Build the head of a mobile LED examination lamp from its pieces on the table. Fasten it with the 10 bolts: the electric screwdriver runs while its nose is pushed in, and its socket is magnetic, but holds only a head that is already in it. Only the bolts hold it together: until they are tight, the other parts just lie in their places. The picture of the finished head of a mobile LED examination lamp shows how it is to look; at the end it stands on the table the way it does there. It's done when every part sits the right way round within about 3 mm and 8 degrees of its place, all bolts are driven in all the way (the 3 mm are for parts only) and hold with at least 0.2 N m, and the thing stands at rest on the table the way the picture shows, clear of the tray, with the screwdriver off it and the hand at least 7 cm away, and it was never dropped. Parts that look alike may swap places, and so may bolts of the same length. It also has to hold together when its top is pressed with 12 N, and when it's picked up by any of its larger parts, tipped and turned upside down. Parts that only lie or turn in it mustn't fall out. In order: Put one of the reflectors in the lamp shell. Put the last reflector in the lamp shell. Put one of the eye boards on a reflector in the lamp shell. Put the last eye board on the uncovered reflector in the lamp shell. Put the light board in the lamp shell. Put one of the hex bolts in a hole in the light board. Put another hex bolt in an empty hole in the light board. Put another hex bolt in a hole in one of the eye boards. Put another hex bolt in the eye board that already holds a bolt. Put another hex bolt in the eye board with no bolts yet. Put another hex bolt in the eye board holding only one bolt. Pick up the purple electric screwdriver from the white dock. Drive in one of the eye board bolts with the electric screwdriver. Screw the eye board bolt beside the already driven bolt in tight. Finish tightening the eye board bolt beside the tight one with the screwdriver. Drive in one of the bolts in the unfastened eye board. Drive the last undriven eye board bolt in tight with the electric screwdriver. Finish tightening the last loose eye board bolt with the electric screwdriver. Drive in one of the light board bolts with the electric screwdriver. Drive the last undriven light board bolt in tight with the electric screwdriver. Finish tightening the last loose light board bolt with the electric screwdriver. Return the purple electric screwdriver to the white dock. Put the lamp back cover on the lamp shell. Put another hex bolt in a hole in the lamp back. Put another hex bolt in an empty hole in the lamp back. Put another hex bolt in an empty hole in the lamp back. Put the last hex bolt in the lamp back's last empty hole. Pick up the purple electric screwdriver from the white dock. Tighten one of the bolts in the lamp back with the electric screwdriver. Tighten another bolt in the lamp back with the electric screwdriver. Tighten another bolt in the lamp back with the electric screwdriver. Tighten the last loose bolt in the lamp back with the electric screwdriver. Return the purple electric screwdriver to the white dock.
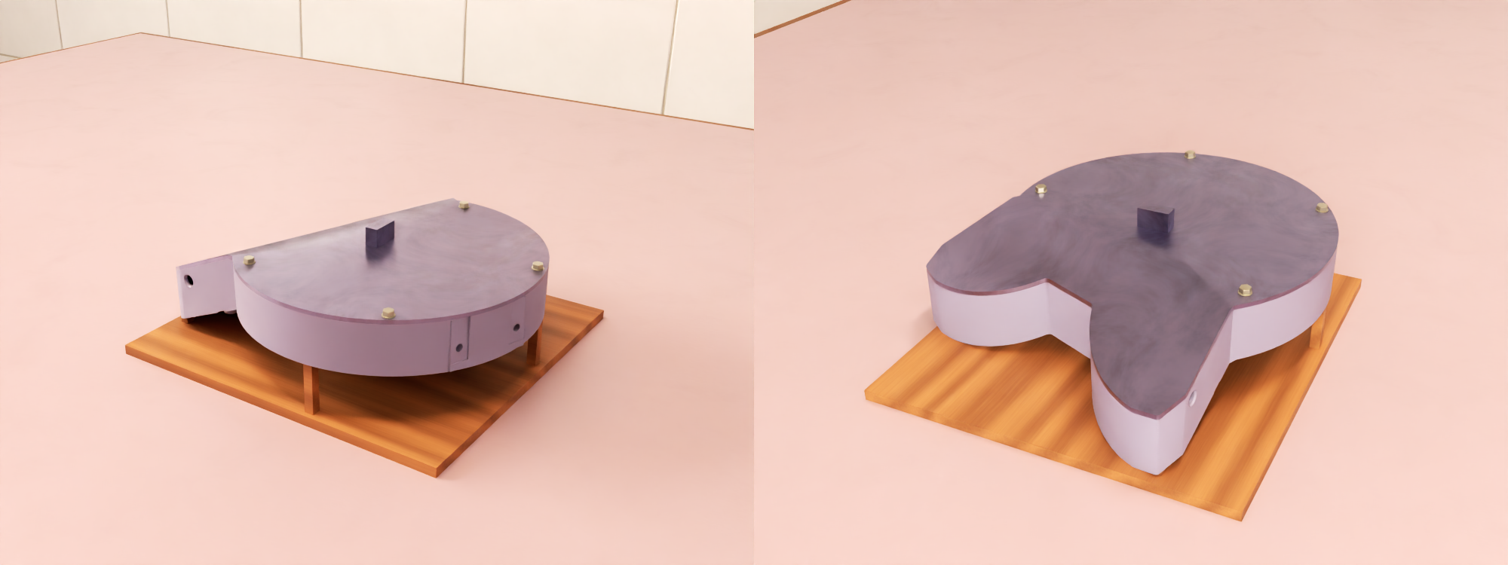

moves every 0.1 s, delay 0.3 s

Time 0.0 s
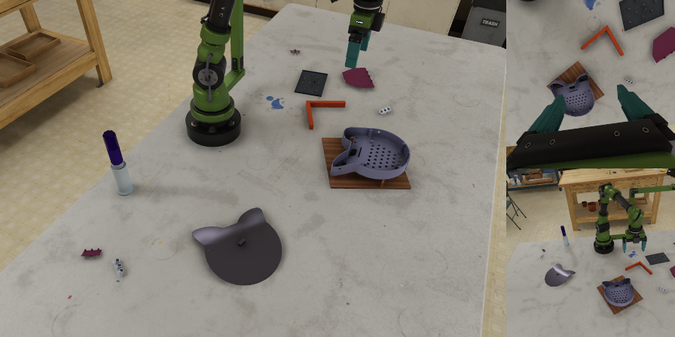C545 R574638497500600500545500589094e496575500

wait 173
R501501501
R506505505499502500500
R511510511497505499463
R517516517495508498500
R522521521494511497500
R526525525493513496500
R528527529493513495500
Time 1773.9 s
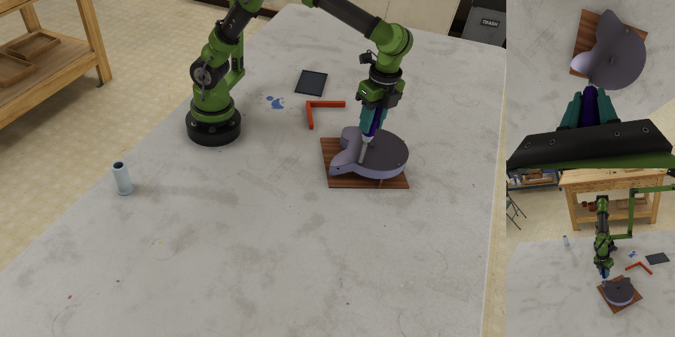C545 R577657446499600501589500545028e511583485

hold
hold
hold
hold
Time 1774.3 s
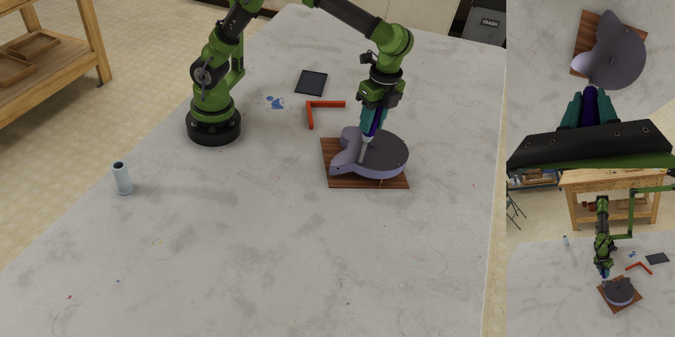C545 R577657446499600501589500545028e512583484

hold
R500499500
hold
hold
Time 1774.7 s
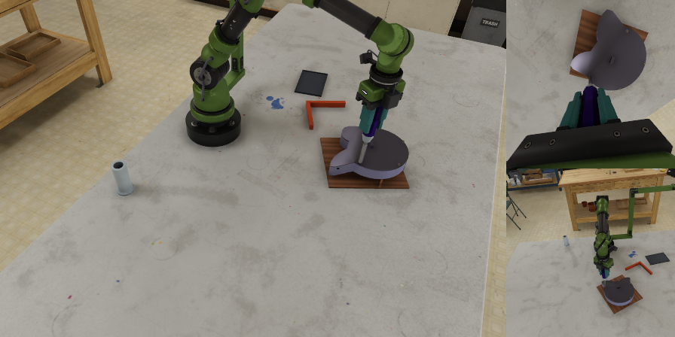C545 R577657446499600501589500545028e512583484

hold
hold
hold
hold
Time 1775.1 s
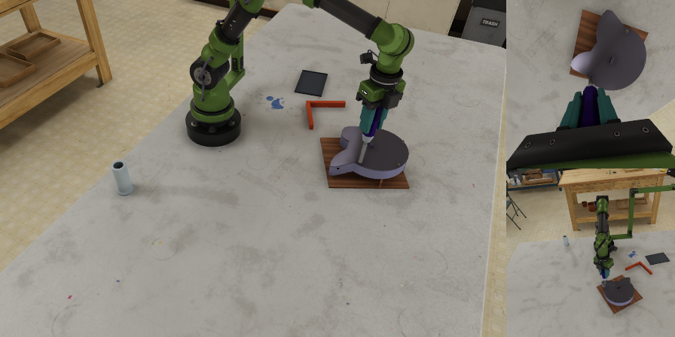C545 R577657446499600501589500545028e512583484

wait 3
R500502500
R500504501
R500505501
hold
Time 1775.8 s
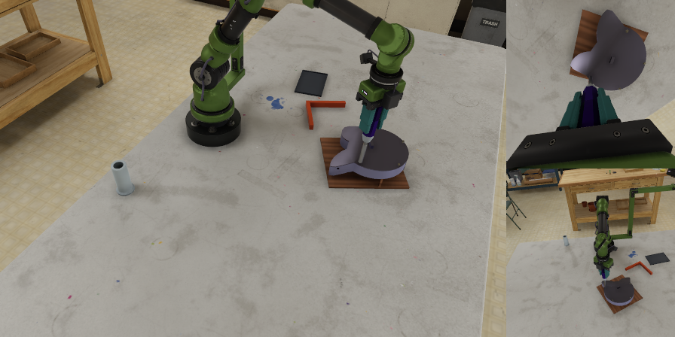C545 R577657446499600501589500545028e512583484

R500504500
R500505500
hold
hold
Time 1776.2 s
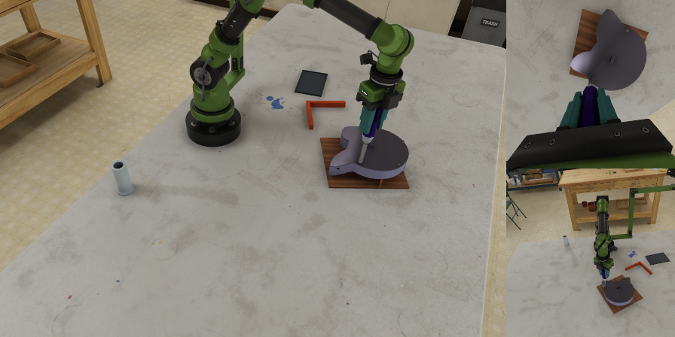C545 R577658446499600501590501545028e512583484

hold
R499505500
hold
hold
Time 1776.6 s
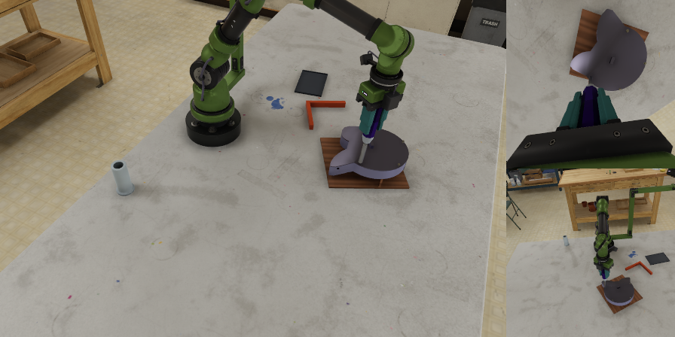C545 R577658446499600501589501545028e512583484

hold
R500505501
hold
R499505500
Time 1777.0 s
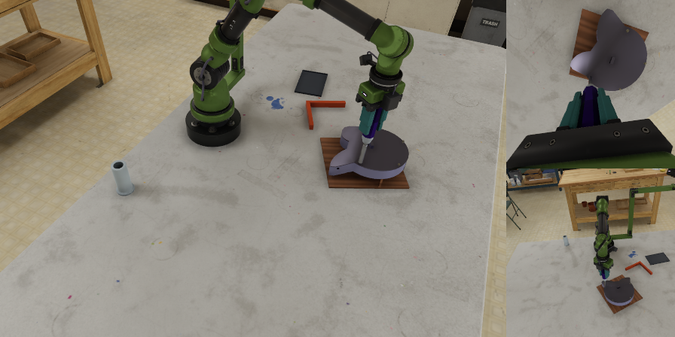C545 R577658446499600501589500545028e512583484

R499505500
hold
R500505500
hold
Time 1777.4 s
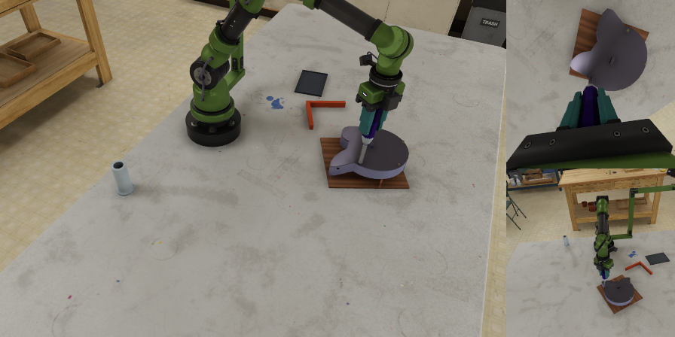C545 R577659446499600501589500545028e512583484

hold
hold
hold
hold
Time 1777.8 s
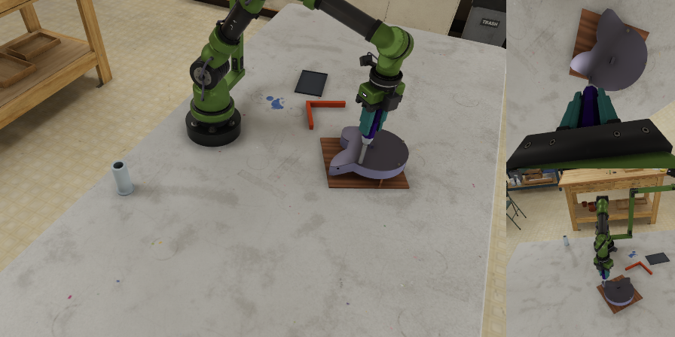C545 R577659446499600501589500545028e512583484

hold
hold
hold
hold
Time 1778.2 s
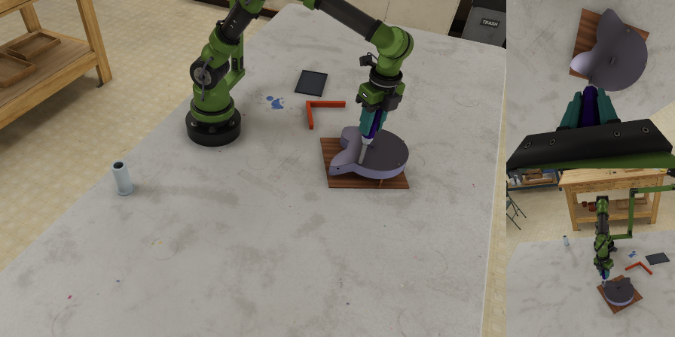C545 R577659446499600501589500545028e512583484

hold
hold
hold
hold
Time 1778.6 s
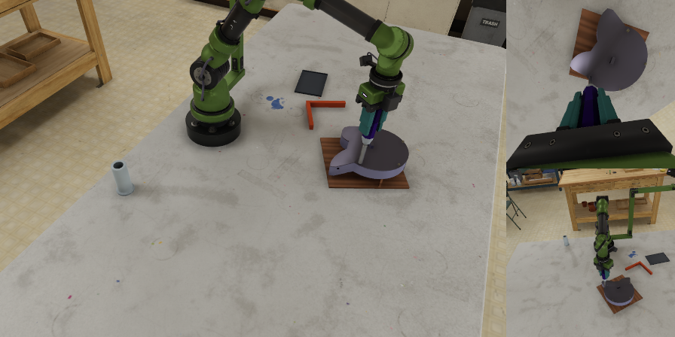C545 R577659446499600501589500545028e512583484

hold
hold
hold
hold
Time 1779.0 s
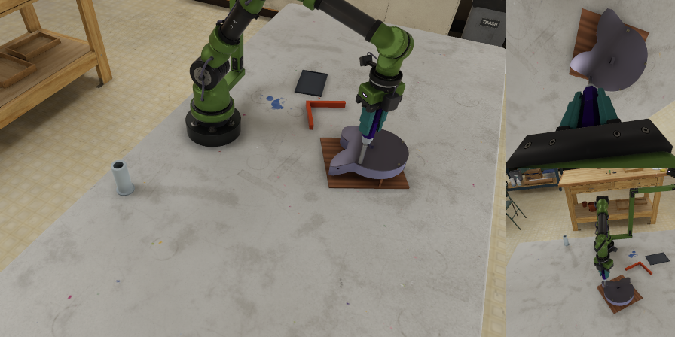C545 R577659446499600501589500545028e512583484

hold
hold
hold
hold
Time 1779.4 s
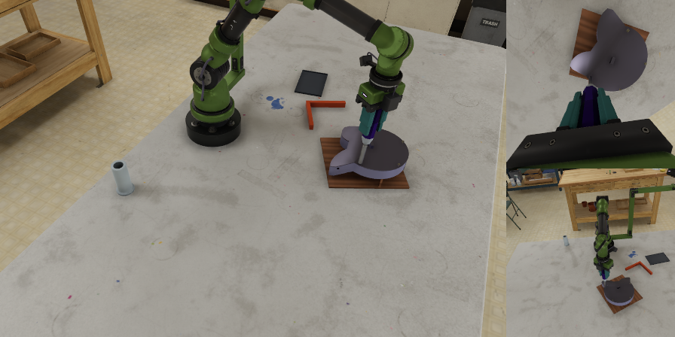C545 R577659446499600501589500545028e512583484

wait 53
R498503501499500499500
R496501503497500497500
R493500506494500494500
R491501509491500491500
R490502510489500490500
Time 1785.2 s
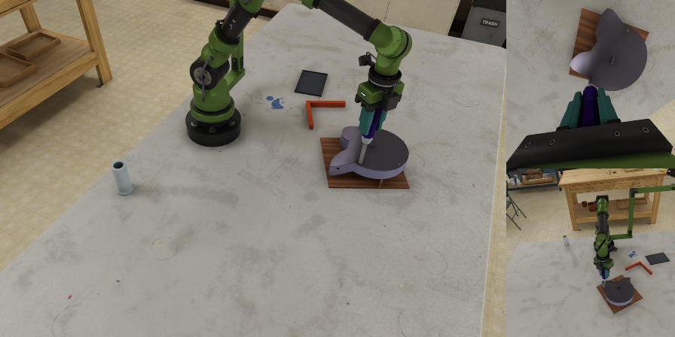C545 R576659446501600500589499545028e512583484

R489503510489500490500
R489504510489500489500
R489504510489500489500
R492504508491500491500
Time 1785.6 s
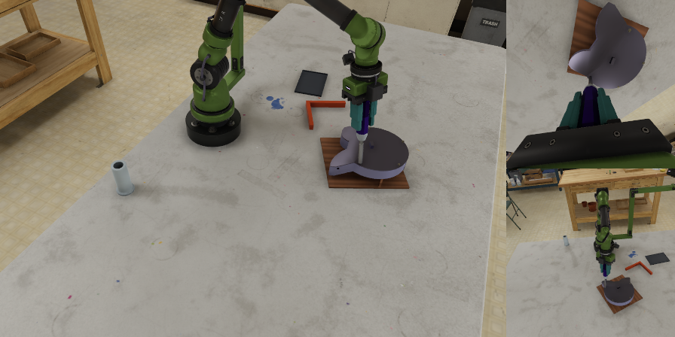C545 R573658450512598487589495545028e501577491

R496501504495500495500
R498496503
R497490504
R495483506
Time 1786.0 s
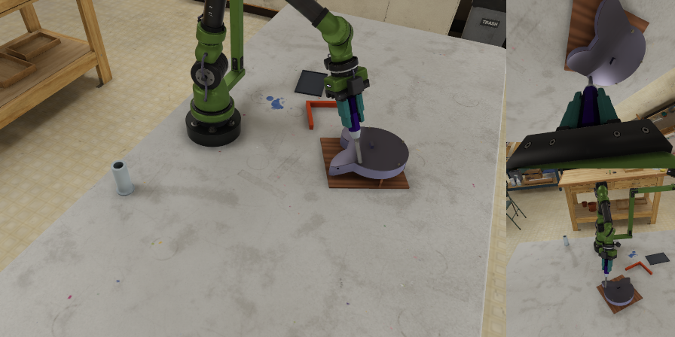C545 R568660454529591471588487546028e488573497

R493475508500499500500
R496472512501497502500
R508475519505494506500
R519480524507492509500
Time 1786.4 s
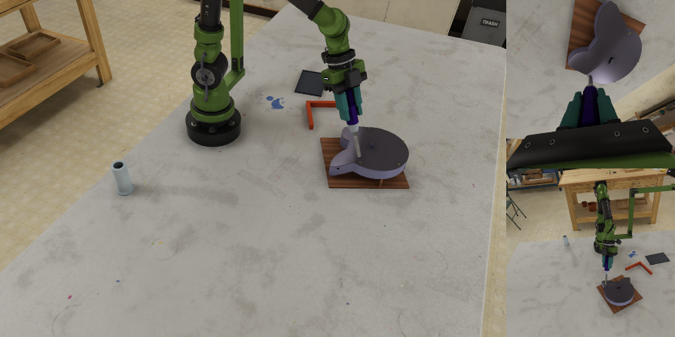C545 R567655456529591471588487546028e484573498

R527486525508490510500
R531490524509489510500
R533492524509489511500
R533494525507489511500
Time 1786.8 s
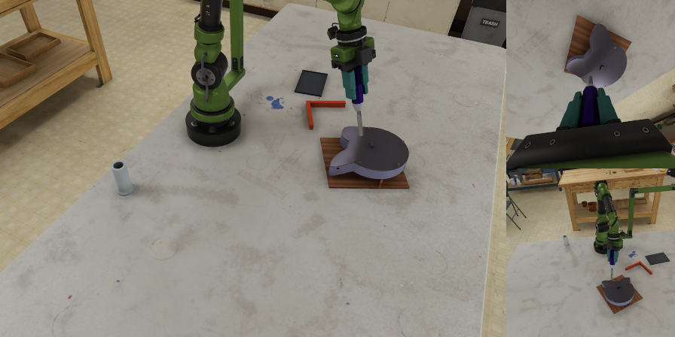C545 R571645465522596481584492554028e484573499

R531499525506490511500
R525507521505492509500
R515517512503495505500
R507522505
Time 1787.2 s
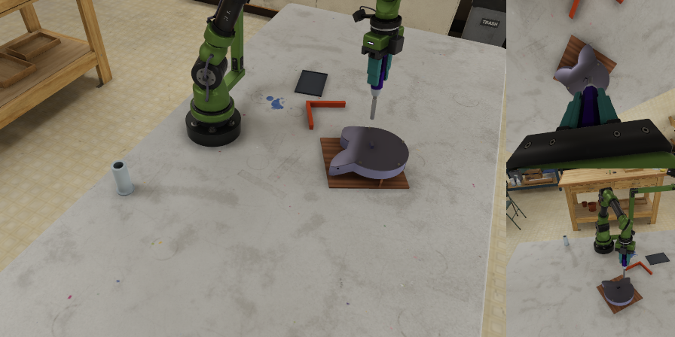C545 R586642476507600495574498567028e503577496

R503520501501500500500
R501514500
R500506499
R500501500
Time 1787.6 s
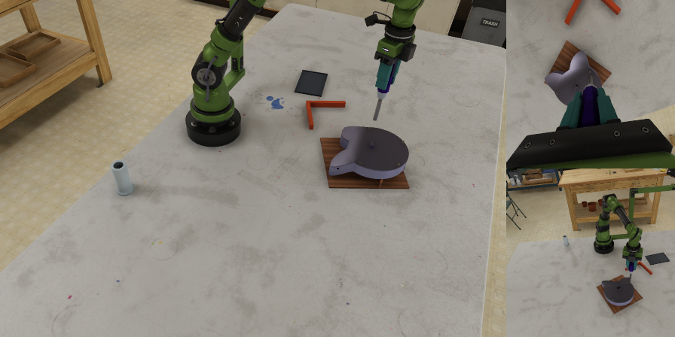C545 R592650481500600500570500571028e515583495

hold
hold
hold
hold
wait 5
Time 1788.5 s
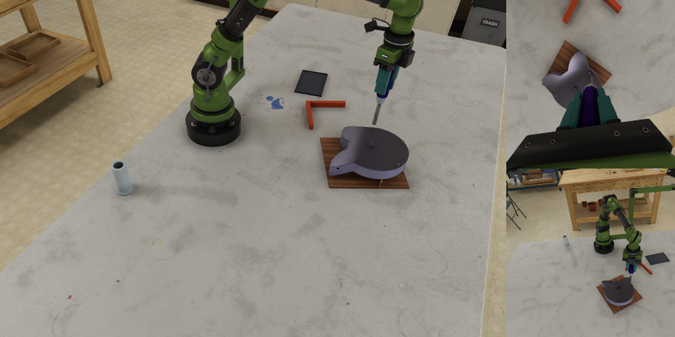C545 R592652480500600500570500571028e516584494

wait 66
R498500501
R495503502
R493505503
R495507503
R498507502
R499504500
hold
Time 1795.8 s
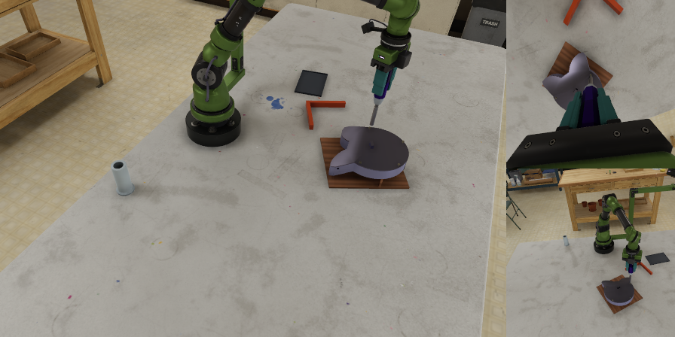C545 R590654481500600500570500571028e514583495

hold
hold
hold
hold
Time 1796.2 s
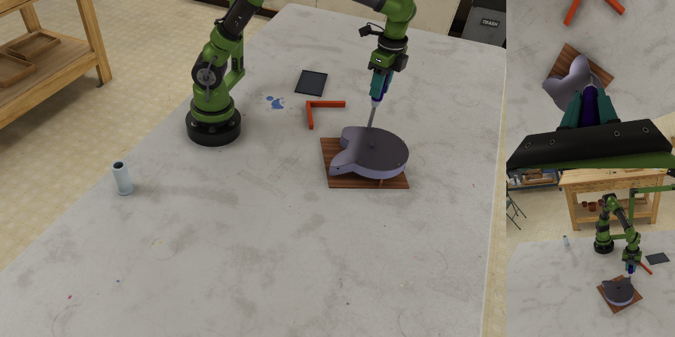C545 R589656481500600500570500571028e514583495

hold
hold
hold
hold
hold
hold
hold
hold
hold
hold
hold
hold
hold
hold
hold
hold
hold
hold
R501500500
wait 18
R500500500
hold
R500501500
hold
hold
R500501501
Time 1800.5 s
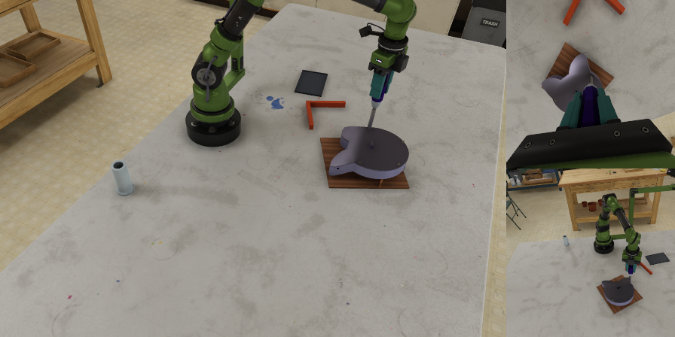C545 R589656481500600500570500571028e515583495

R500501500
hold
hold
hold
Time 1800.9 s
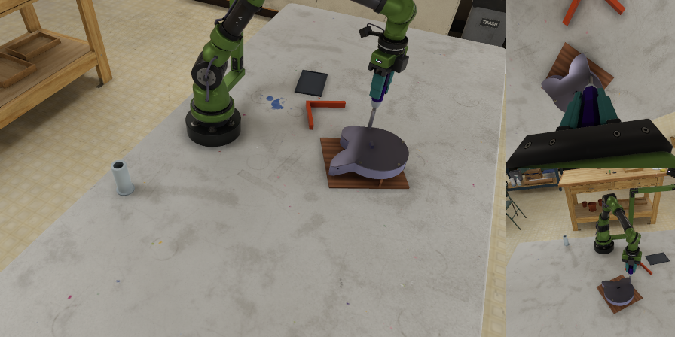C545 R590657481500600500570500571028e515583495

hold
hold
hold
hold
hold
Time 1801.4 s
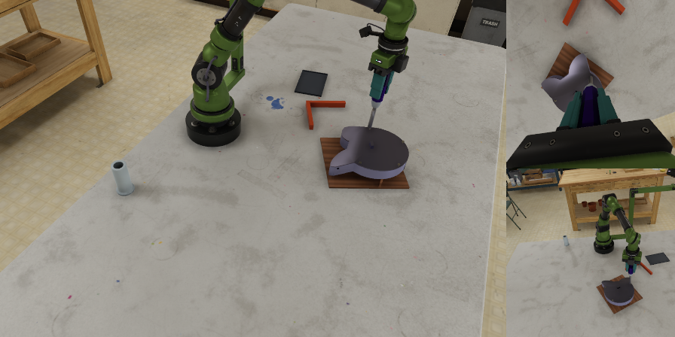C545 R590657481500600500570500571028e515583495

hold
hold
hold
hold
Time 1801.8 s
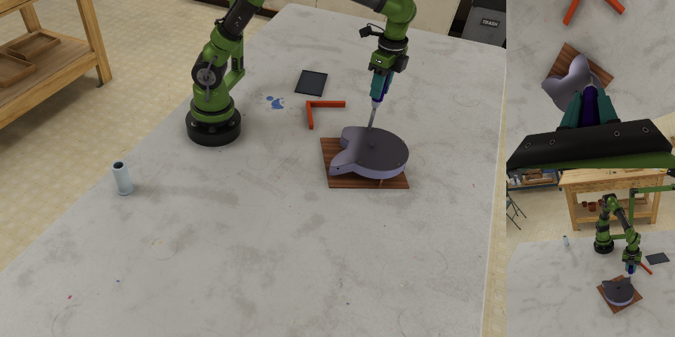C545 R590657481500600500570500571028e515583495

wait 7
R500502500
hold
R501502500
R502502500
hold
R502502501
hold
R501501501
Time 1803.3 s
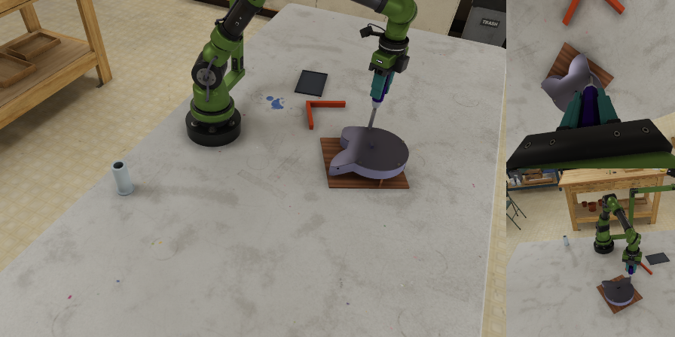C545 R590657481500600500570500571028e515583495

R501501501
hold
hold
hold
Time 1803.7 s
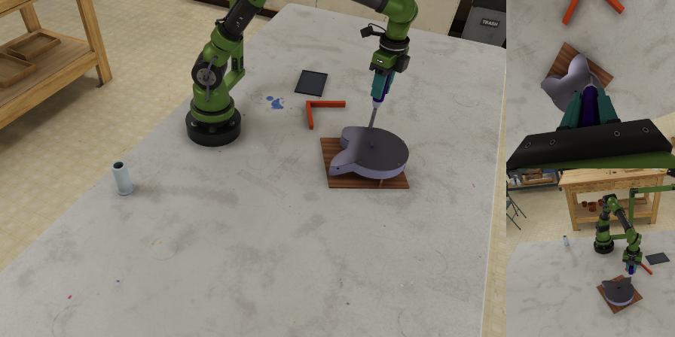C545 R590657482500600500570500571028e515583495

R500502500
hold
hold
R500501500
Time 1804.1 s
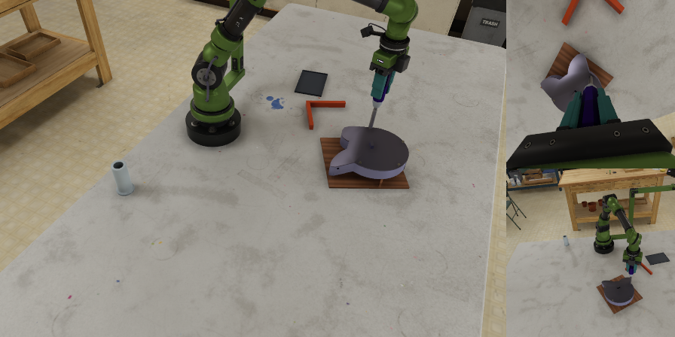C545 R590657482500600500570500571028e516584495

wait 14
R500502500
R500504500
R500505500
hold
R500504500
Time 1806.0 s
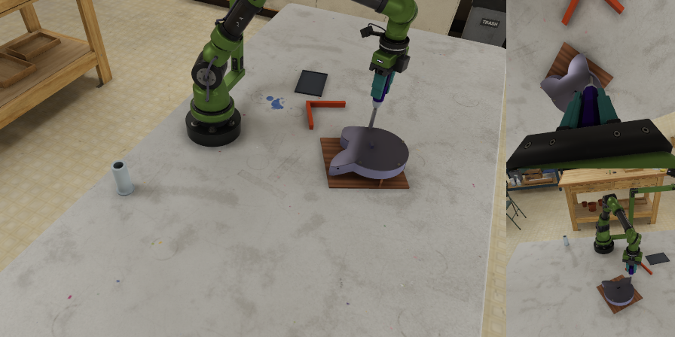C545 R590657482500600500570500571028e515583495

hold
hold
hold
R500502500
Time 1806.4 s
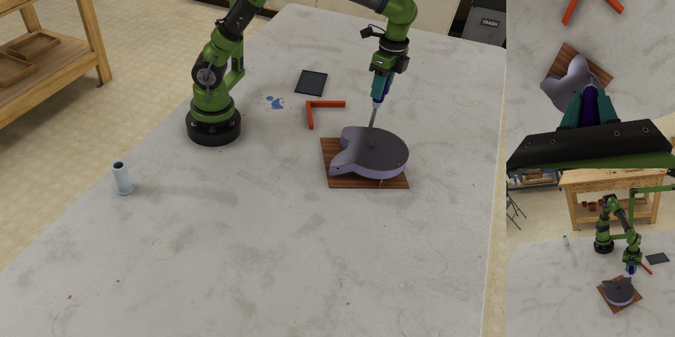C545 R590657482500600500570500571028e515583495

R500500500
R500499500
R500499500
hold
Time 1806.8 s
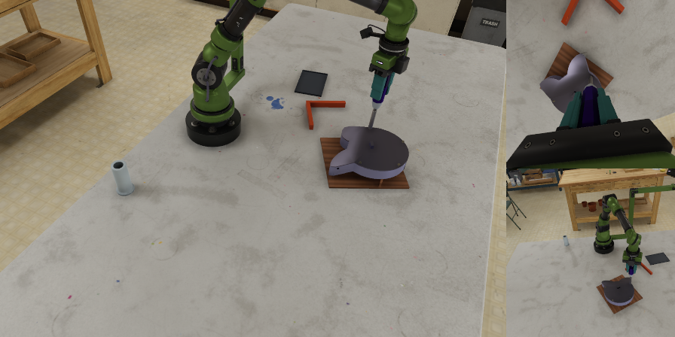C545 R590657482500600500570500571028e515583495

hold
hold
hold
hold
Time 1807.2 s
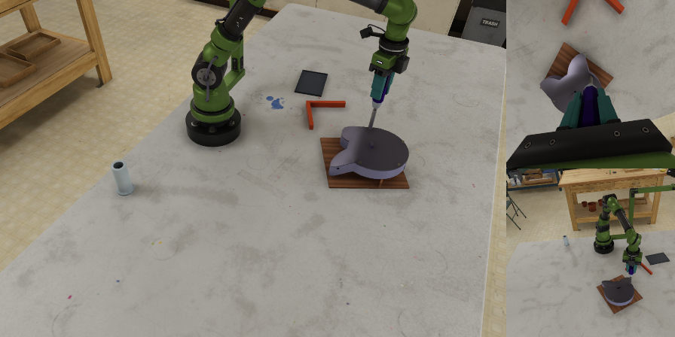C545 R590657482500600500570500571028e515583495

hold
hold
hold
hold
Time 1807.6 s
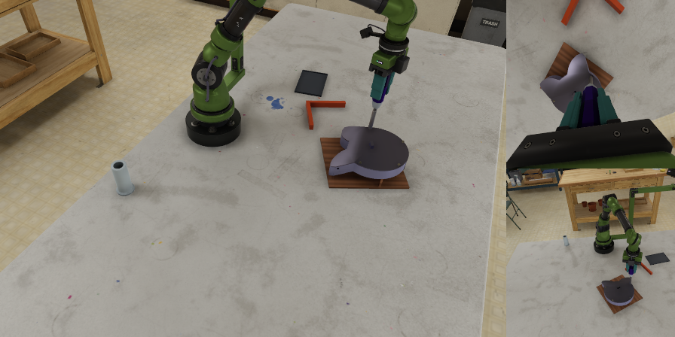C545 R590657482500600500570500571028e515583495

hold
hold
hold
hold
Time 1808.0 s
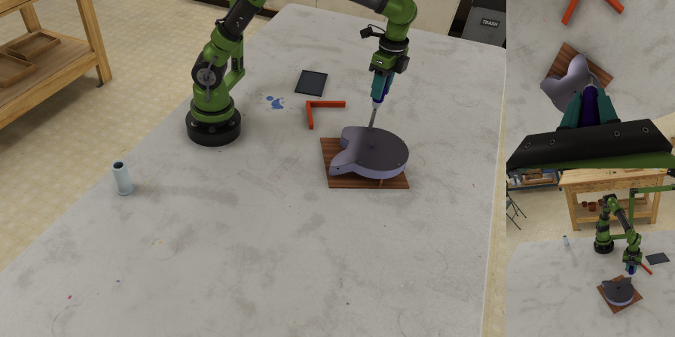C545 R590657482500600500570500571028e515583495

hold
hold
hold
R500502500
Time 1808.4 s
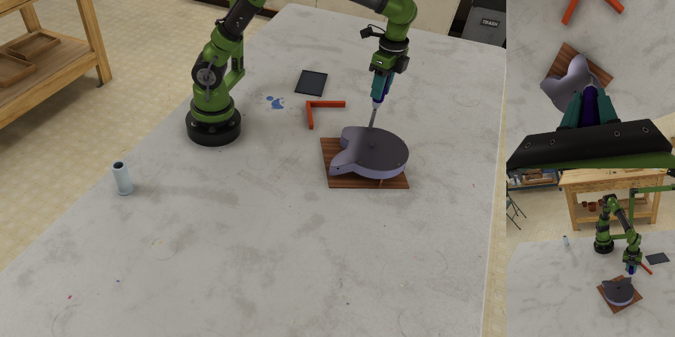C545 R590657482500600500570500571028e515583495

R500504500
R500505499
hold
R500504499
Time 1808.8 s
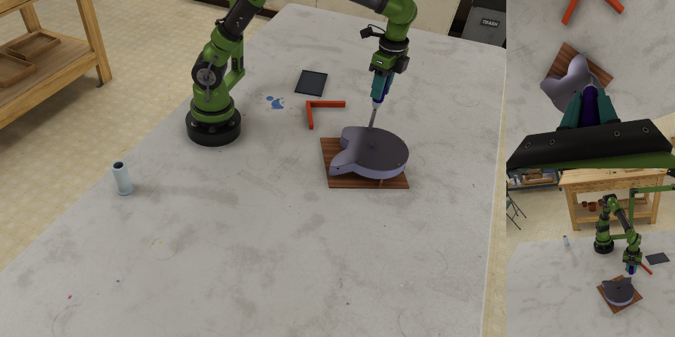C545 R590657482500600500570500571028e515583495

hold
R500504500
R500504500
hold
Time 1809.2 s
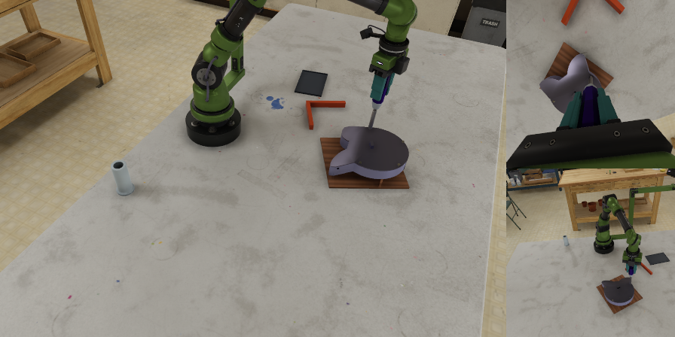C545 R590658482500600501570500571028e516584494

R500505500
hold
hold
hold
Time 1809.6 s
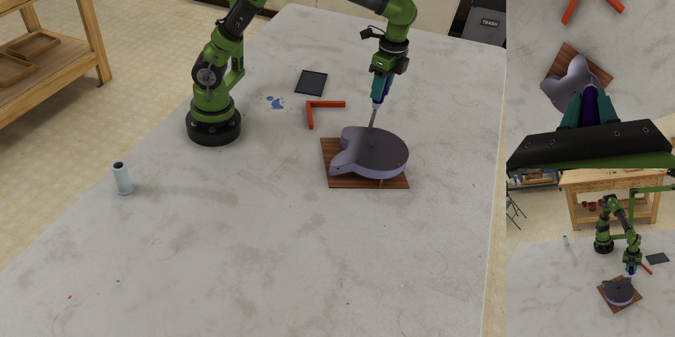C545 R590658482500600500570500571028e516584495

R500505500
hold
hold
hold
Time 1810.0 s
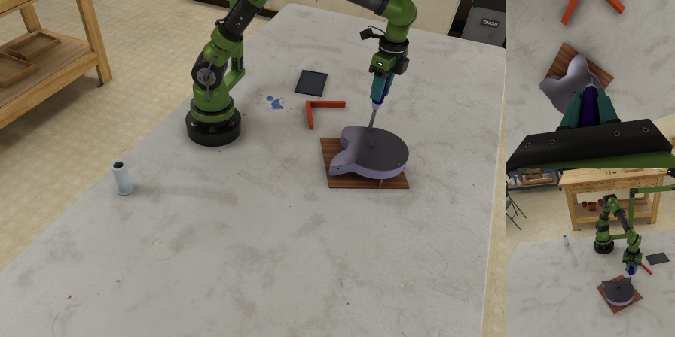C545 R590658482500600500570500571028e516584495

R500505500
hold
hold
hold
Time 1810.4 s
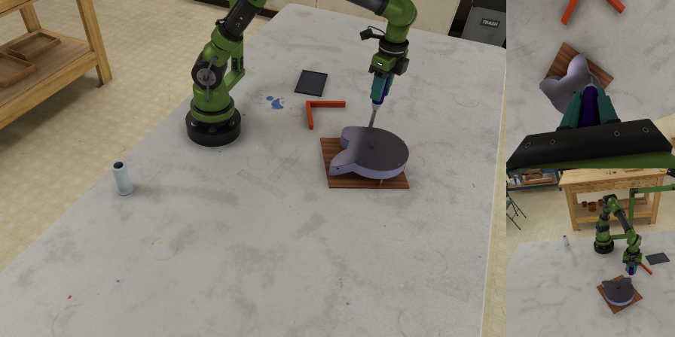C545 R590658482500600500570500571028e516584495

hold
hold
hold
hold
